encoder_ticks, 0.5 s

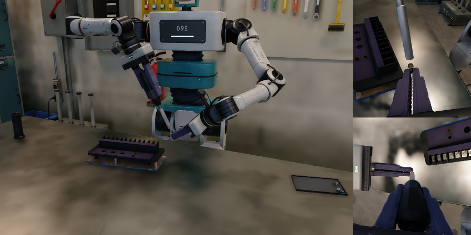R joints 95 35 -91 101 -72 71 84, 438 -30 253, -7 41 -91, -37 -86 -36, 33. L joints 47 29 -56 69 -70 84 -78, 433 49 99, -37 -75 -55, -93 30 21, 4. Torso joints 397. Base. Camera 1460 332 495, -92 -25 -29, -26 97 0
3125,2443,1013,3192,1234,2856,3009,33,2584,2380,1416,2831,1248,3005,1165,4,397,0,0,2048

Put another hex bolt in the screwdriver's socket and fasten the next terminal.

3116,2441,1008,3196,1221,2840,3012,0,2584,2381,1416,2832,1248,3005,1166,0,397,0,0,2048
